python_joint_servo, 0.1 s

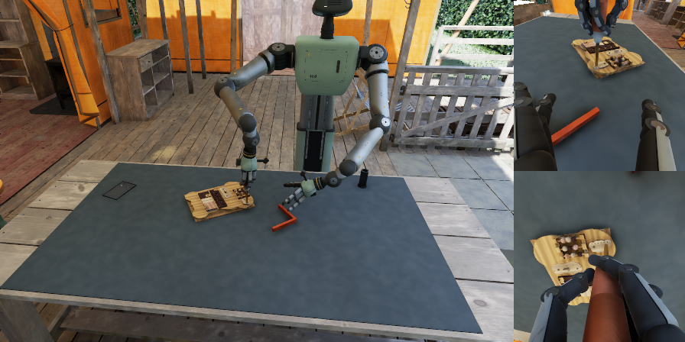R joints 66 48 -84 84 -82 -20 100, 518 -349 143, -3 -13 -99, 90 43 -8, 26, tips 0 -14 143, 23 -6 145, 0 30 148, -23 1 146. L joints 42 10 -72 52 -37 22 109, 516 -157 89, 0 -91 -42, -100 0 0, 126, tips 0 76 145, 23 -102 130, 0 -74 147, -23 -102 129. Torso joints 870. Base. Camera 1805 -146 987, -85 -10 -52, -11 99 0
right.servo_j([1.155, 0.835, -1.472, 1.474, -1.424, -0.343, 1.742])
right.gripper.move(0.026)
right.move_thumb(0.000, -0.014, 0.143)
right.move_index(0.023, -0.006, 0.145)
right.move_middle(0.000, 0.030, 0.148)
right.move_ring(-0.023, 0.001, 0.146)
left.servo_j([0.725, 0.174, -1.261, 0.913, -0.643, 0.392, 1.909])
left.gripper.move(0.126)
left.move_thumb(0.000, 0.076, 0.145)
left.move_index(0.023, -0.102, 0.130)
left.move_middle(0.000, -0.074, 0.147)
left.move_ring(-0.023, -0.102, 0.129)
torso.move(0.870)
base.move(0.000, 0.000, 0.000)

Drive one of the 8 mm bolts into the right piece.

right.servo_j([1.161, 0.862, -1.500, 1.483, -1.370, -0.302, 1.716])
right.gripper.move(0.012)
right.move_index(0.023, -0.001, 0.147)
right.move_middle(0.000, 0.014, 0.145)
right.move_ring(-0.023, 0.002, 0.147)
left.servo_j([0.725, 0.172, -1.263, 0.908, -0.642, 0.395, 1.908])
left.move_index(0.023, -0.103, 0.128)
torso.move(0.871)
